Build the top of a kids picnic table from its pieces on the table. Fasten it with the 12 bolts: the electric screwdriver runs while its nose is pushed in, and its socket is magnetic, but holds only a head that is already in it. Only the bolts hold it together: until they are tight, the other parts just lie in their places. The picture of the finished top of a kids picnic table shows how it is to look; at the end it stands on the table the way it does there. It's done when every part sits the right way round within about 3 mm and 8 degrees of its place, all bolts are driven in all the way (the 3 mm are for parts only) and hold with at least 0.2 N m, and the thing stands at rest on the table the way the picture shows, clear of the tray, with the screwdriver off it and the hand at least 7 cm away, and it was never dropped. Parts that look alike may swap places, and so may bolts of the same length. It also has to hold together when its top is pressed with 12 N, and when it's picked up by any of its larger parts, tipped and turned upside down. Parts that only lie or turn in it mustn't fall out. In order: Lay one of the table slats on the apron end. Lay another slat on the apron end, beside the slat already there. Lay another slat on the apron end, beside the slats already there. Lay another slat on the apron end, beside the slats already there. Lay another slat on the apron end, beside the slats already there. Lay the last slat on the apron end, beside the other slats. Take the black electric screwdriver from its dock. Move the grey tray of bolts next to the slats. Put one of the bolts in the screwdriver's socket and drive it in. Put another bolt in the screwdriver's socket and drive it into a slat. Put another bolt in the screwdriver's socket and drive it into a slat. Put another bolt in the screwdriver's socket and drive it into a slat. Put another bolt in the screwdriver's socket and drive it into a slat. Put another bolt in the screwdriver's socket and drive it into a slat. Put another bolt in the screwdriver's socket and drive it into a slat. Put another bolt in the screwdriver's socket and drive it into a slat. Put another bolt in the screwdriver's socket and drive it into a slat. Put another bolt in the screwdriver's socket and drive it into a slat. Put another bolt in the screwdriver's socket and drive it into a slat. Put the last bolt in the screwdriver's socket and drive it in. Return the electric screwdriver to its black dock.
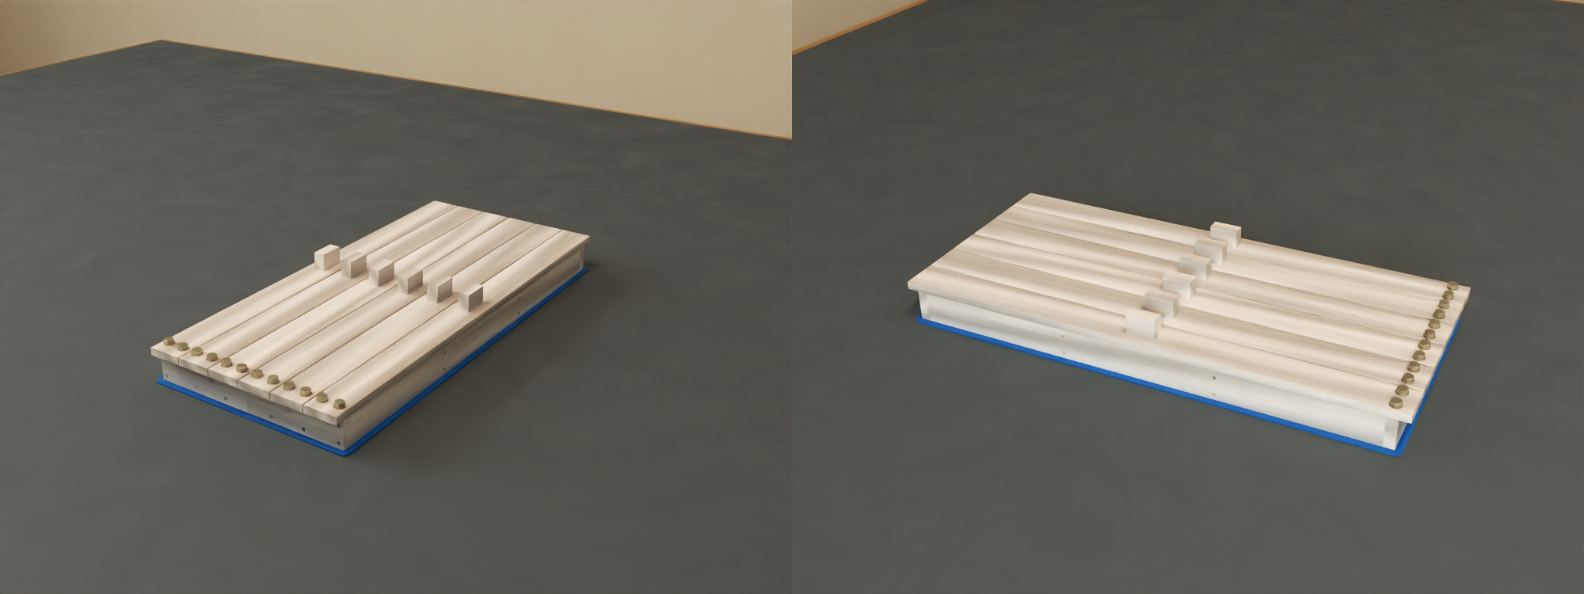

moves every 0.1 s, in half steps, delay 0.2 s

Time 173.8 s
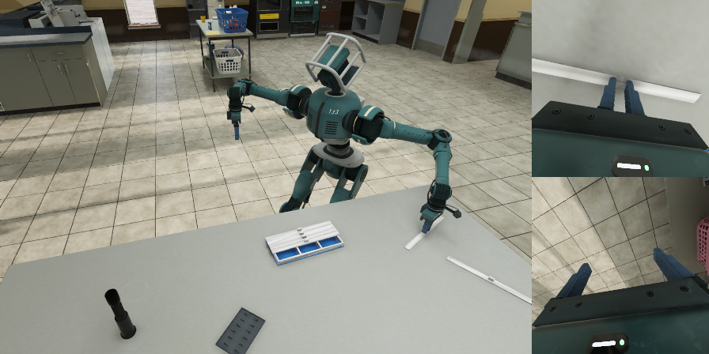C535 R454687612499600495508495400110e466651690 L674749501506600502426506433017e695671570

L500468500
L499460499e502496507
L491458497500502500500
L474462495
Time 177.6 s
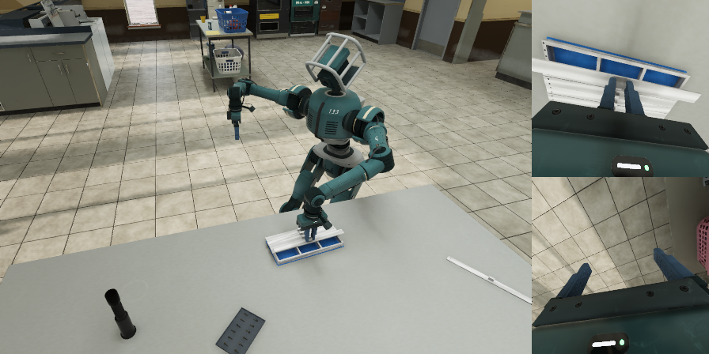C535 R454687612499600495508495400110e466650690 L541735474506600499408506462017e607657504

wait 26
L500504500
L500510500500502500500
L500522500
L500530500
L500528500
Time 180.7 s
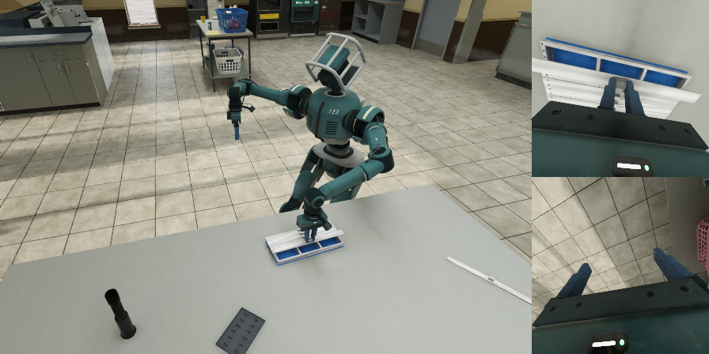C535 R454687612499600495508495400110e466650690 L541737474506600499407506463017e607658504

L501518501
L500508500
hold
hold
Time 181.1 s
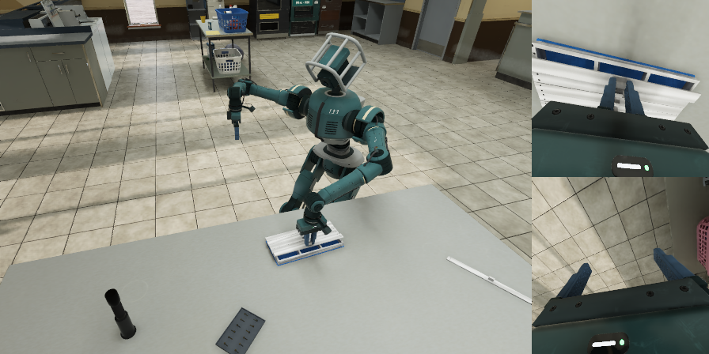C535 R454687612499600495508495400110e466650690 L541742474506600499407506463017e606660505

L500500500
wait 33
L500502500
L500504500
L500508503
L499508504501500499500
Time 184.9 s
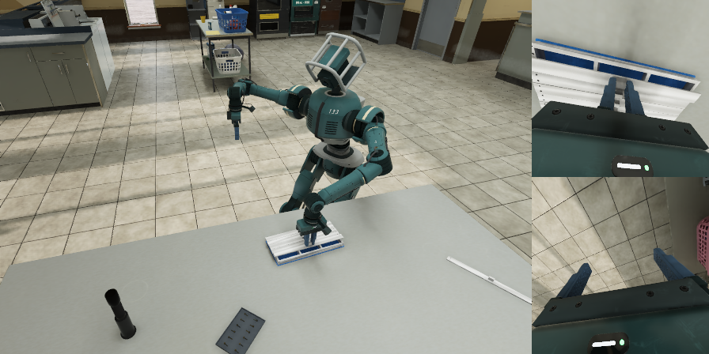C535 R454687612499600495508495400110e466650690 L541742474506600499407506463017e606661505

L499508504
hold
L500504500
hold
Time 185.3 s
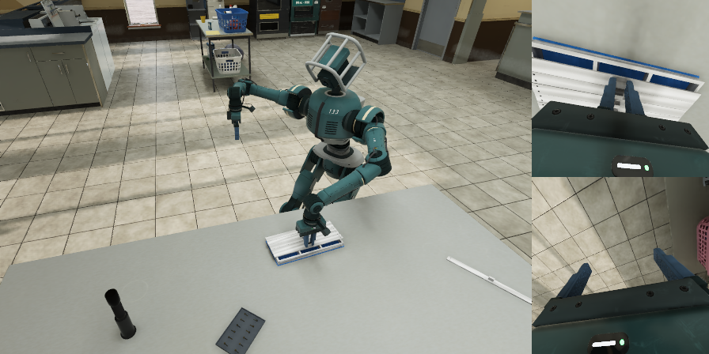C535 R454687612499600495508495400110e466650690 L541744475507600500407506463017e605662505

L500502500500500500515
L500500500500500500510
hold
hold
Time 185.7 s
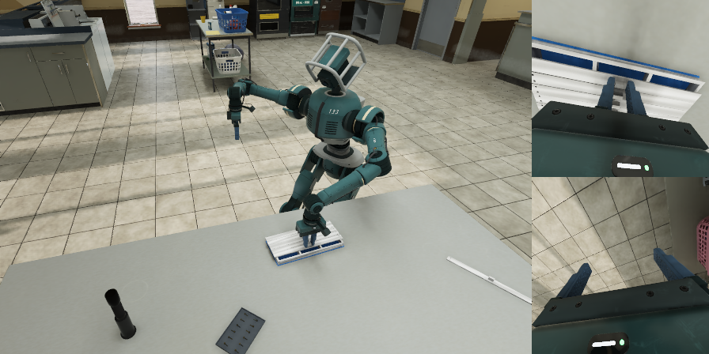C535 R454687612499600495508495400110e466650690 L541744475507600500407506463025e605662505

L500500500
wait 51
L500498500
L500494500
L500484500
L500474500
L506470500
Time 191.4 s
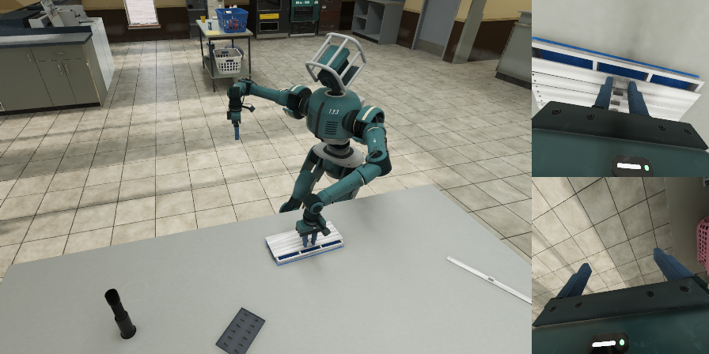C535 R454687612499600495508495400110e466650690 L541743475507600500407506463027e605661505

L517470500500498500500
L537474496500496500515
L559484493500494500500
L580494491500494500500
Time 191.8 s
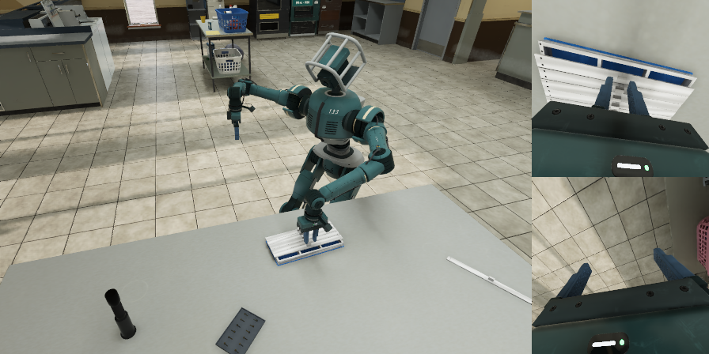C535 R454687612499600495508495400110e466650690 L542738475507600499407506463027e608658504

L596502489500492500500e583488499
Re500498500 L602504489501490499500
L603506490501490499500
L606506490501492499500e587500516
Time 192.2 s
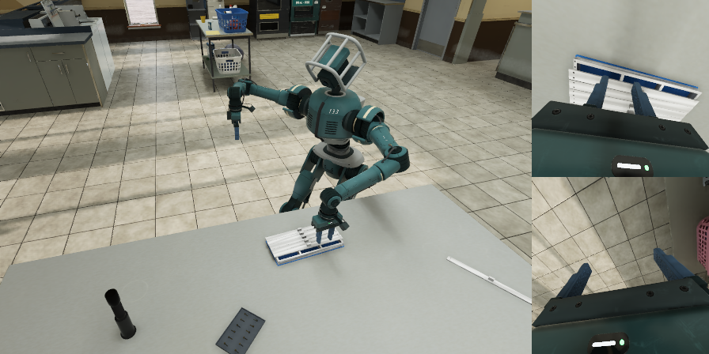C535 R454687611499600495508495400110e466650690 L558736473506600499409506458042e623656504

L603502487500492500500
L604504489500490500500
L604506489500490500500
L604502489500490500500
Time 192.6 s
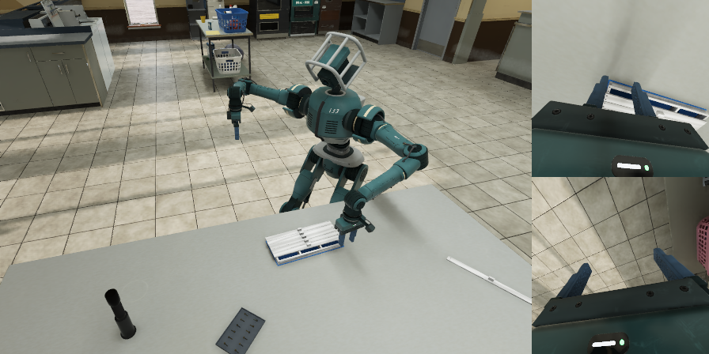C535 R454687611499600495508495400110e466649690 L580736471507600500412506452042e642655507

L604502489500492500500
L604504489501492499500
L606506487500490497500
L604506489499490499500
